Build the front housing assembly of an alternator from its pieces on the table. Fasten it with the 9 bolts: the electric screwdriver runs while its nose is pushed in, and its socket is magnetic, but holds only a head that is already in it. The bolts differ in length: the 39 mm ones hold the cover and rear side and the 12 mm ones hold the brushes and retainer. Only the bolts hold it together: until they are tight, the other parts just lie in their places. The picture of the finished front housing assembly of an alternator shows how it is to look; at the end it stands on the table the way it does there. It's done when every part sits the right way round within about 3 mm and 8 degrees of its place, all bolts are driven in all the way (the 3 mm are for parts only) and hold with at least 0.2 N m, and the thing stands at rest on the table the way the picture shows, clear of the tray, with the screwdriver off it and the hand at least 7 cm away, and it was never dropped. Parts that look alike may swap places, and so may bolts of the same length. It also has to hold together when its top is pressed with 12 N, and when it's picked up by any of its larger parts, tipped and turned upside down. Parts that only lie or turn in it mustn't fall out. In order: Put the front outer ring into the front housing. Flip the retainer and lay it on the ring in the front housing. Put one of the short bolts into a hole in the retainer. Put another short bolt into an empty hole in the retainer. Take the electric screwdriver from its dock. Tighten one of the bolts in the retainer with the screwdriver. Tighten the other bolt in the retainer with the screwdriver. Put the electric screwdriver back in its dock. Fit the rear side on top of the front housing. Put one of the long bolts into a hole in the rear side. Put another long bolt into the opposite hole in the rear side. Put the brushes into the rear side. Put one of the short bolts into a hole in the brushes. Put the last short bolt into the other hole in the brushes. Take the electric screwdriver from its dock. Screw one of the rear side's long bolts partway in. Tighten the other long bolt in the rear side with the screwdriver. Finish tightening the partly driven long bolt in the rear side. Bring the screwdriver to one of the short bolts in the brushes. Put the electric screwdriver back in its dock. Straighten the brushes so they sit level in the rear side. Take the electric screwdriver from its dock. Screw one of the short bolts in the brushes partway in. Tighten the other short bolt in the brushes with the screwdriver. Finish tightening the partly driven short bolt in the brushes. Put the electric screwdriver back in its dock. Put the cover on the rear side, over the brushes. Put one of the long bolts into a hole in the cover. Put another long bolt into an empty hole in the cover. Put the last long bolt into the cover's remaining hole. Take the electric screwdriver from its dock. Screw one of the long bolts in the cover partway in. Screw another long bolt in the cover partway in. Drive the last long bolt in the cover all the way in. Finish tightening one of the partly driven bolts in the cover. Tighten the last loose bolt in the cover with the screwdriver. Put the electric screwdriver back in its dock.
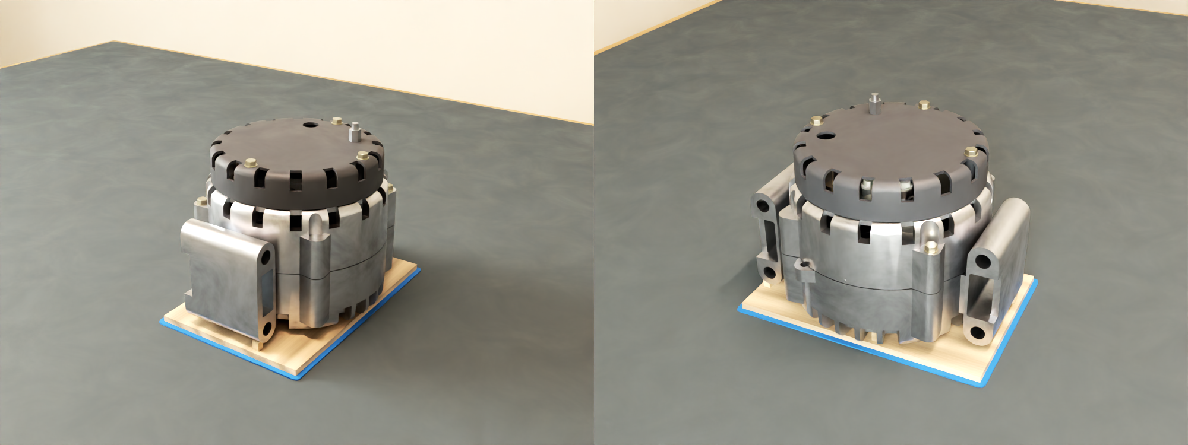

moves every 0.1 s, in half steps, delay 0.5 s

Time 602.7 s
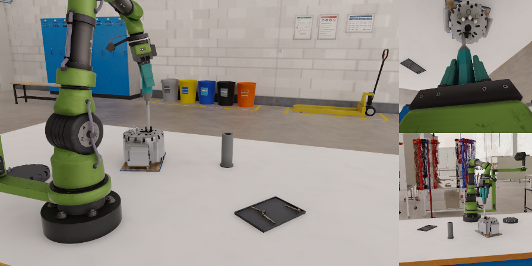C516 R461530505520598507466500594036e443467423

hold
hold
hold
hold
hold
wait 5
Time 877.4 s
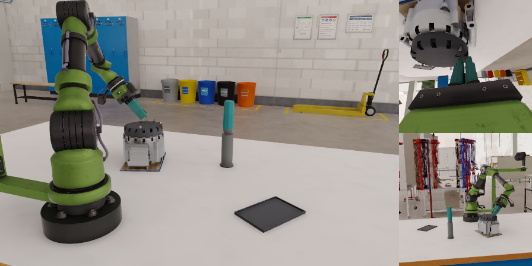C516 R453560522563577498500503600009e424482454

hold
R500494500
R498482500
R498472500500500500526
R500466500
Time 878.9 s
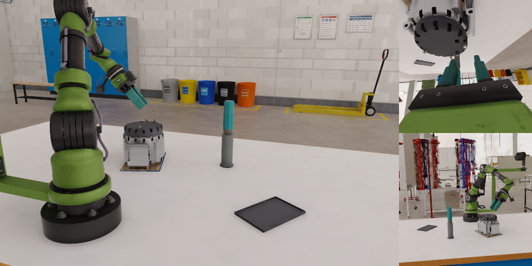C516 R453550521563577498500503600041e425479450

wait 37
R505500497500500502514
R521496490501498504500
R538492484500494508500
R557486476499492512500
R571484469500492516500
R580482465500490518500
R585482462500490518500
R585482462500490518500
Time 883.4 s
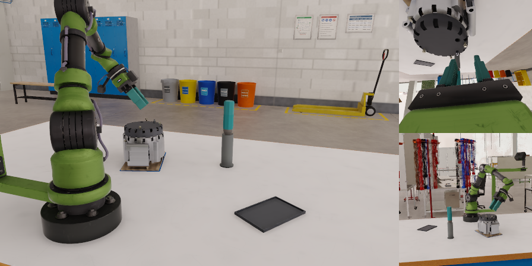C516 R455550521562578498499503600041e426478449

R585482462498490518500
R585482462498490518500
R584482464498490518500
R584480464498490518500
R582482463498490518500
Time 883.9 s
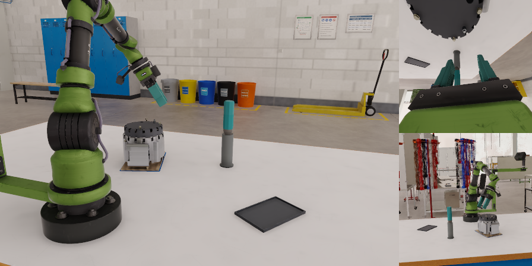C516 R474546512550587503490502599055e436471437

R578484464498490518500
R568484470498490516500
R554488478498492510500
R536494486499496506500
R518496494499498504500
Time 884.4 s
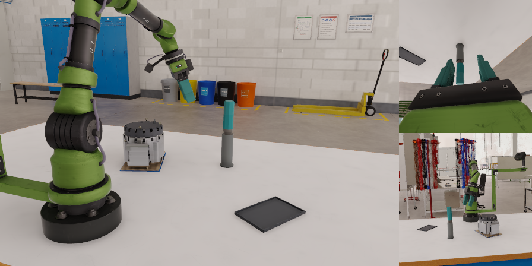C516 R497541502533594505480501598055e444469431

R507498497
hold
hold
hold
hold
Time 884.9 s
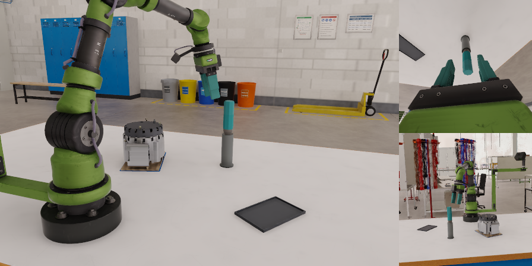C516 R513537495521598506473500596055e451471433

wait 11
R504504501
R521512507
R538522513
R548536513
R548548513
R537554510
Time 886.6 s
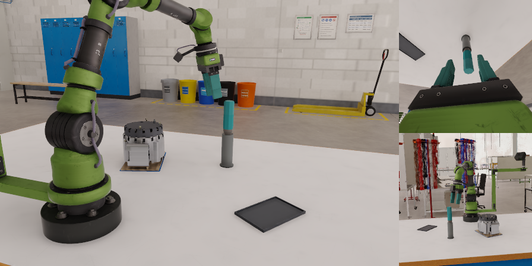C516 R514537494520598506473500596055e452471433

R525554508
R516552502
R510546502
R506536501
R504526501
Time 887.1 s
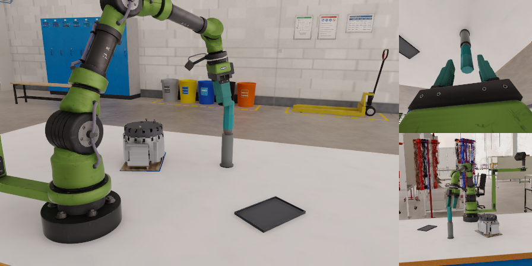C516 R524545497520598506473500596055e458476440

hold
R502502500
R500500500500500500460
R500500500500500500460
R500500500500500500460
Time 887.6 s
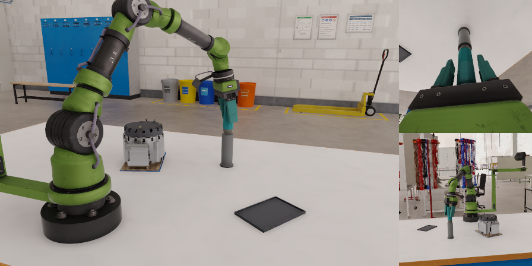C516 R528558498520598506473500596055e462480444

hold
R500500500500500500460
hold
hold
hold
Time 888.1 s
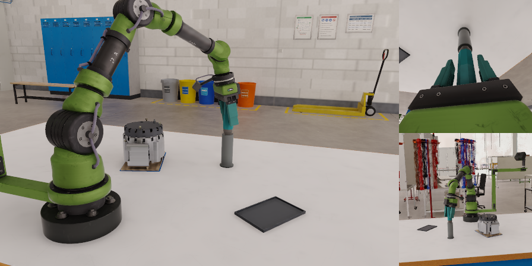C516 R529559499520598506473500596048e463480445

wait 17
R500498500
R500482500
R500458502
R502434502
R502426502
R500426502
R498426502
R498426502
R494428499
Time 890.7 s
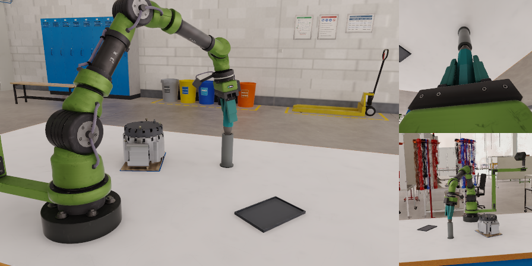C516 R529556499520598506473500596036e462480444

R473444492
R447460482500498500500
R422474474
R407482468500498500500
R401488467
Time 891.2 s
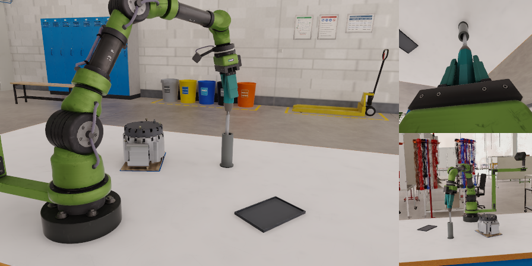C516 R528536499520598506473500596036e461478442

R403490468500496502500
R403488468
R401488467500498500500
R399488467500498500500
R399488467498498502500
